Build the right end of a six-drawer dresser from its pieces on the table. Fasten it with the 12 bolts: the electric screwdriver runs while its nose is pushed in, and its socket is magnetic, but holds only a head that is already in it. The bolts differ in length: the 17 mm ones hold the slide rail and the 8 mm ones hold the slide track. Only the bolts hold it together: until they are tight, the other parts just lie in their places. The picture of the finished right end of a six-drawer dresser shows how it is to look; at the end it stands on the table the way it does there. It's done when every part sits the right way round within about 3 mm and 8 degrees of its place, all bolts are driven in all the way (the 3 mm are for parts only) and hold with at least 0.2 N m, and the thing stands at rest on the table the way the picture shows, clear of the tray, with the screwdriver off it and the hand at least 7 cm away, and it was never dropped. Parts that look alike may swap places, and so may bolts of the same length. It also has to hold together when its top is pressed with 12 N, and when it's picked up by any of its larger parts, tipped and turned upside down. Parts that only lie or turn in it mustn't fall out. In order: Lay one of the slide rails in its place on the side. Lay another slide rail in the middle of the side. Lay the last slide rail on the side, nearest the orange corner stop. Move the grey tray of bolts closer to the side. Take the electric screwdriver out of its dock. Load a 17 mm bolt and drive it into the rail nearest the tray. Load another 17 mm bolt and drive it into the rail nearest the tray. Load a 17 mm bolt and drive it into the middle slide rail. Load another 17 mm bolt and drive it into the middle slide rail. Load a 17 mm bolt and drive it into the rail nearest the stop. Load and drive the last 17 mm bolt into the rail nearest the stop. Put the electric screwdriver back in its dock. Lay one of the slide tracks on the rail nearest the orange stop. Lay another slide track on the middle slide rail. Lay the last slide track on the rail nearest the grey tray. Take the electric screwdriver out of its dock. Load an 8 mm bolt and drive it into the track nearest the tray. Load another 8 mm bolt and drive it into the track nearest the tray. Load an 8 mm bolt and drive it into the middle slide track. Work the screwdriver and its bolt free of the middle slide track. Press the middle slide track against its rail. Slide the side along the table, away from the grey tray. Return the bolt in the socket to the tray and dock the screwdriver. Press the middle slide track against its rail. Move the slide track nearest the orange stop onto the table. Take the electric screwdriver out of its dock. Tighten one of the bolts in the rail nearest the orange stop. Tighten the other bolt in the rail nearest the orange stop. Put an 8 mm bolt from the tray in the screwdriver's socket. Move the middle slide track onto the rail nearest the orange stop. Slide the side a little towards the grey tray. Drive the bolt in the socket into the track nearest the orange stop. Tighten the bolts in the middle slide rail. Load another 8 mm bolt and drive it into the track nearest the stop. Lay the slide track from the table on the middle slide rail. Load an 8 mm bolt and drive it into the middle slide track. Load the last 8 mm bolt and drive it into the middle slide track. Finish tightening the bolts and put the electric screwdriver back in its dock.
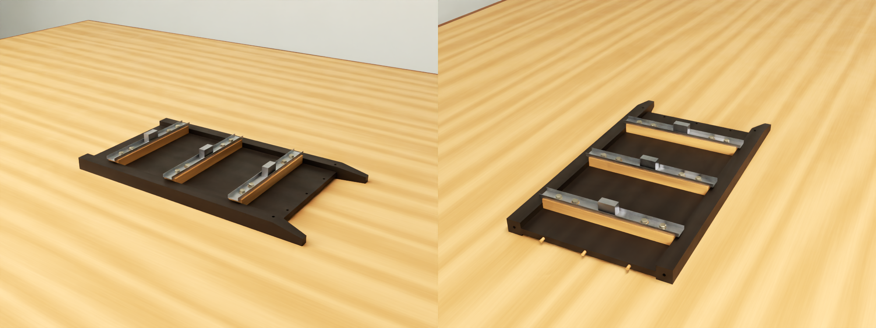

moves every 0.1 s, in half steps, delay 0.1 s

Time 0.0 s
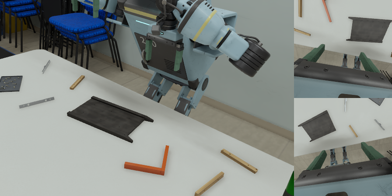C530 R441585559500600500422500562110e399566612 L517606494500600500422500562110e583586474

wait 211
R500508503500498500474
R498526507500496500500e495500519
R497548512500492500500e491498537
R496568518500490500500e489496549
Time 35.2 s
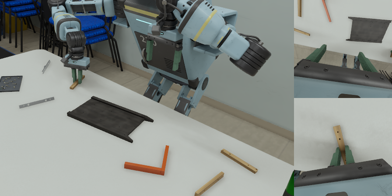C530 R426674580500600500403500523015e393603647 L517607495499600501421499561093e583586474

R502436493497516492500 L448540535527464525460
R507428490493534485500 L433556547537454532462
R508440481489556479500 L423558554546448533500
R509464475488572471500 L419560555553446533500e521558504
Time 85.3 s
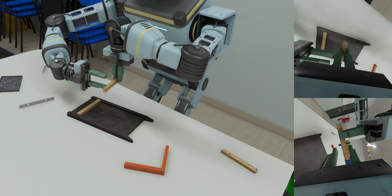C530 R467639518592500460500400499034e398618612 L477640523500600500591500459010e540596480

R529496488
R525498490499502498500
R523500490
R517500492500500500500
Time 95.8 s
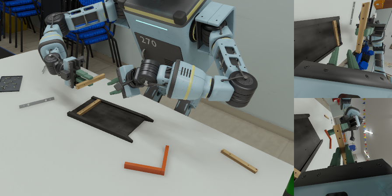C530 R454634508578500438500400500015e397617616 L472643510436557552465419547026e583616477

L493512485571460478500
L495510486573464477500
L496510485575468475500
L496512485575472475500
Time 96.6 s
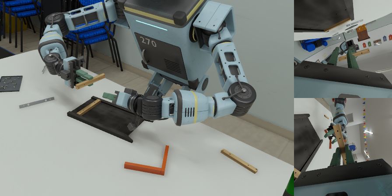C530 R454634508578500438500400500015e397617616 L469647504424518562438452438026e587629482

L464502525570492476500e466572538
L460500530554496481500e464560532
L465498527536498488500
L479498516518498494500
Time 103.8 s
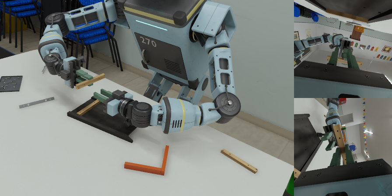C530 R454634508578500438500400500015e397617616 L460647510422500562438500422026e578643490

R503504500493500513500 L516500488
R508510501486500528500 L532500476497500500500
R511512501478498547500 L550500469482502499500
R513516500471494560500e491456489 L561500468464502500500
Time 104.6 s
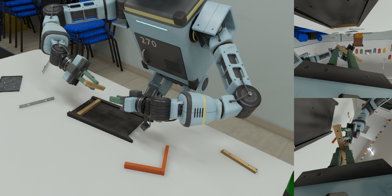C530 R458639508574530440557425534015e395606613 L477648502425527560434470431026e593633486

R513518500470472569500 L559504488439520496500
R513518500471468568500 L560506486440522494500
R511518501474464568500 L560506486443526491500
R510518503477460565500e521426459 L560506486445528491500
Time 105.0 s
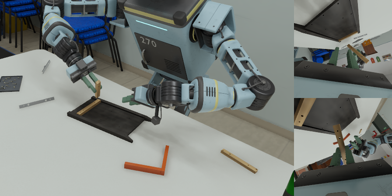C530 R461644508565553446574471561015e396594607 L490649499435555552424448461026e601622483

R510516503478456563500 L562504485447532490500
R511518501479454561500 L563502487447534487500e519462498
R511516501482450559500 L561500484449538486500
R512516503487448558500 L561502484452540487500
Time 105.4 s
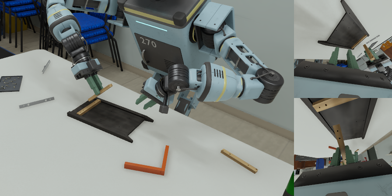C530 R463647508552573455552515584015e401580598 L503649496451578539416446502026e606614483

R511516504490444556500 L562504482455542484500
R510512503491442555500 L564500481457542480500
R510512503493438550500e540472457 L564498481460544478500
R508512501497436548500 L561496481463546475500
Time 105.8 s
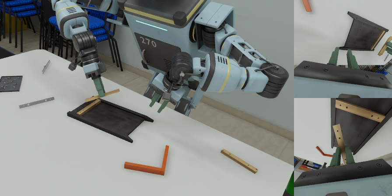C530 R465651509535588468502534594015e409572589 L517650492472593522418465545026e609609483

R508512501501436547500 L561494484468546474500
R510514503504434545500 L556494487470544475500
R510512503507432542500 L544494489476536478500
R508512504511432537500 L531496491484526482500
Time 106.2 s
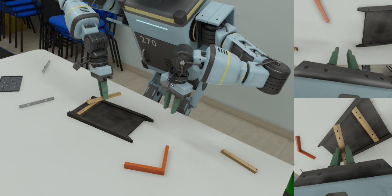C530 R467653510516597482447524581015e418568579 L529648488494600505434493575026e609605482

R505520504513438533500e546502462 L516500495493514490500
R505530504512448526500
R505544504509466515500
R501552502505484506500
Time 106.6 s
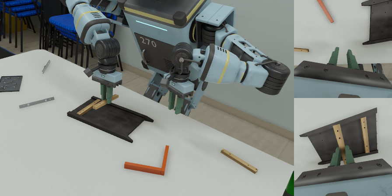C530 R468658510499600494415503552015e428570571 L533648487500600500441500581026e609605482

R498554501
R501544502
R501526502 L500500500
hold
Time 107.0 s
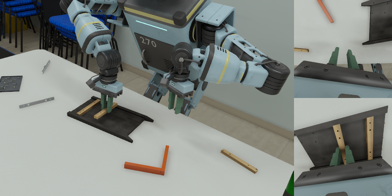C530 R468669511498600495413500549015e429576568 L532648487500600500441500581026e608605482

hold
hold
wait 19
R500504500
R500508500
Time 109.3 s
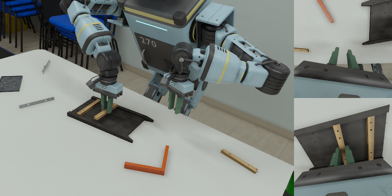C530 R468669511498600495413501549015e429577568 L532648487500600500441500581026e608605482

R499508498
R499506498
R501504502e506494498
R502502503 Le500494500
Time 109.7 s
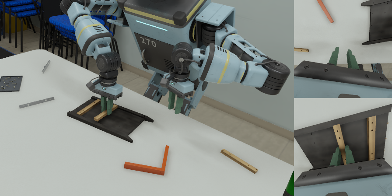C530 R468671511498600495413501549015e429578567 L532648487500600500441500581026e608605482

R502500503
R501502502
R500506503503500500500
R500504503506500498500
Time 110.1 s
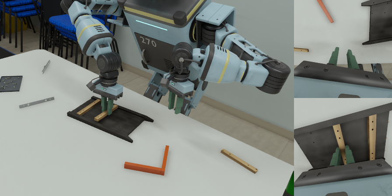C530 R468671511498600495413501549015e430576567 L532648487500600500441500581026e609604482

R500504503506500495500
R500504503505500496500
R500504500
R499504498
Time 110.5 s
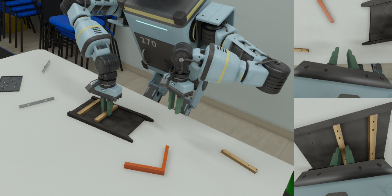C530 R468672512500600499413501549015e430579567 L532648487500600500441500581026e609604482

R499504498
R499506498
R499506498
R499506498
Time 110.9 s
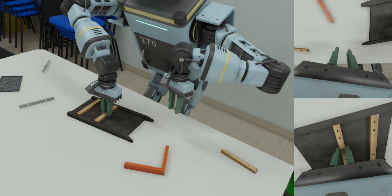C530 R468673511500600499413501549015e430579567 L532648487500600500441500581026e609604482

R499506498500500500500
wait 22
R499506498500500500517
R499504498
R502498499
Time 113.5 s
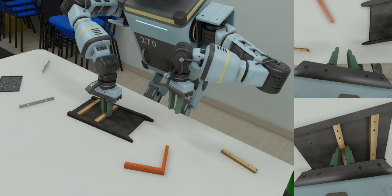C530 R468673511500600500413500549022e430580566 L532648487500600500441500581026e609604482

hold
hold
R501486502
R498466501
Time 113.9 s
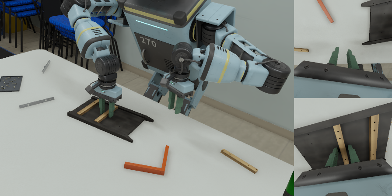C530 R468673511500600500413500549032e430580566 L532648487500600500441500581026e609604482

R498454501
R500452503
R502466503
R501486502
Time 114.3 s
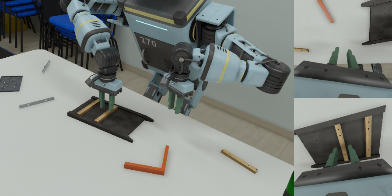C530 R468664512500600499413500549032e429575568 L532648487500600500441500581026e609604482

hold
hold
R500500500
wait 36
B500501500
B500507500
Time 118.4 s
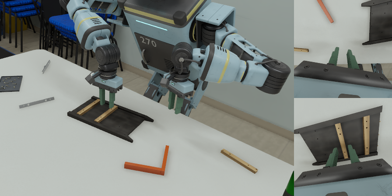C530 R468662512500600500413500549032e429574569 L532648487500600500441500581026e609604482

B500516500
B500523500
B500528500
B500527500
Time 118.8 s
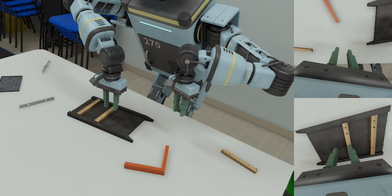C530 R474663507500600499413500549032e433574565 L538648483500600500441500581026e613604478

B500523500
B500516501
hold
hold
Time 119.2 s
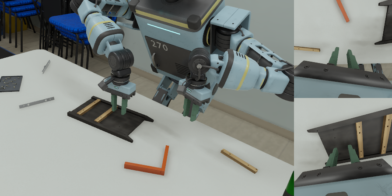C530 R482663502500600500413500549032e441574559 L546648477500600500441500580026e621604472

hold
hold
hold
hold
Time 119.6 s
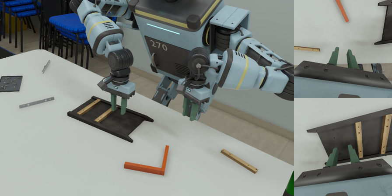C530 R481662502500600500413500549032e441574559 L545648478500600500441500580026e621604472

hold
hold
hold
hold
hold
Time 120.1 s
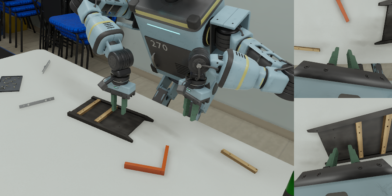C530 R481663502500600500413500549032e441574559 L545648477500600500441500580026e621604472

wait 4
L502500499500502500540
L513504490500512500540
L526510478500528500540
L544518462500548500535
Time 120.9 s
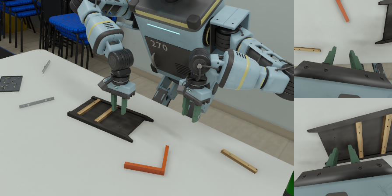C530 R481663502500600500413500549032e441574559 L546648477500600500444500583049e622604473

L561524448500566500500
L572524442500574500500
L578524440500580500500
L576524442500580500500
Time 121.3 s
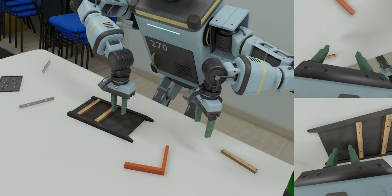C530 R481663502500600499413500549032e441574559 L558653466500600500484500599084e634601479

L575524440500580500500
L573524441498580501500
L572522442497578500500
L560518454499564498500
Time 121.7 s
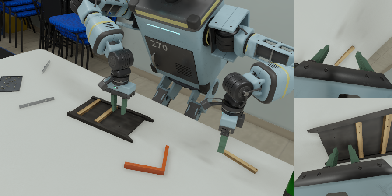C530 R481663502500600499413500549032e441574559 L574658454500600501542499591084e644596487

L544516469500546500500
L527510482500528500500
hold
hold
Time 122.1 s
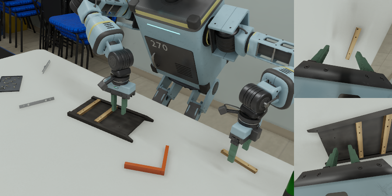C530 R481662502500600500413500549032e441574559 L584662446500600501572499570084e646595490

hold
hold
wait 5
L500502500
hold
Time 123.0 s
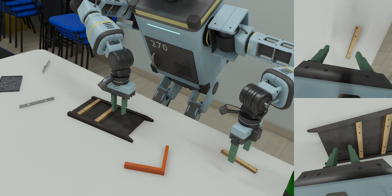C530 R481663502500600500413500549032e441574559 L584662446500600501572499569084e646595490

hold
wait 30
L499502506500500500460
L497510520500500500460
L497518535500500500460
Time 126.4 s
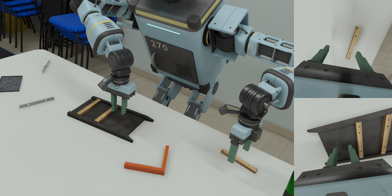C530 R481663502500600500413500549032e441574559 L584662446500600501572499569082e647594490

L498524550500500500464
L497528555
L495528549
L496520534500502500500
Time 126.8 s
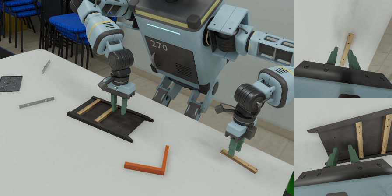C530 R481662502500600500413500549032e441574559 L584667456500600500572500569031e649593492

L497510515
L499504506500500500500
hold
hold
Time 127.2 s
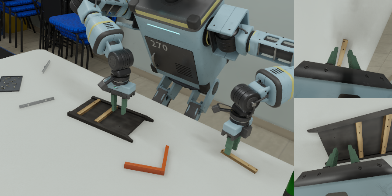C530 R481663502500600500413500549032e441574559 L583670461500600500573500569031e649593493

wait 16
L500502500
L499512498
L500522497
L500526497
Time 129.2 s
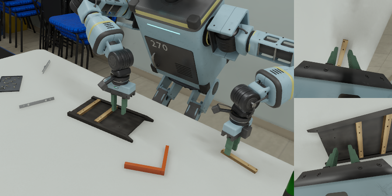C530 R481662502500600500413500549032e441574559 L583671460500600500573500569031e649593493

L500522500
hold
L500504500
L500500500500500500469
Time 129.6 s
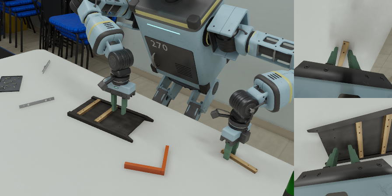C530 R481663502500600500413500549032e441574559 L583675460500600500573500569031e648594492

hold
L500500500
hold
hold
